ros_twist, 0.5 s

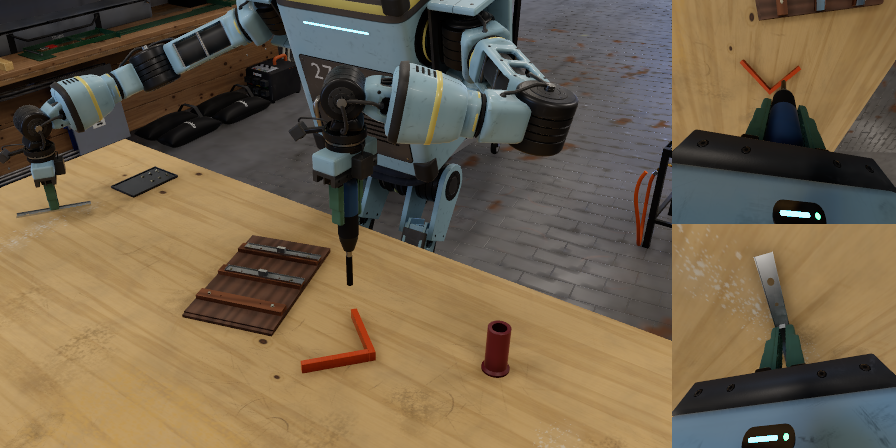R 528 -581 40, 0 0 -100, -53 -85 0, 7. L 450 270 259, 0 0 -100, -100 0 0, 35. Base. Camera 1262 930 836, -66 -56 -50, -63 78 -3

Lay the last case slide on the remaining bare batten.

right_twist: {linear: {x: -0.001, y: 0.031, z: 0.032}, angular: {x: 0.00, y: 0.00, z: 0.12}}
right_gripper: {position: 0.000}
left_twist: {linear: {x: 0.000, y: 0.000, z: 0.000}, angular: {x: 0.00, y: 0.00, z: 0.00}}
left_gripper: {position: 0.000}
cmd_vel: {linear: {x: 0.000, y: 0.000}, angular: {z: 0.000}}
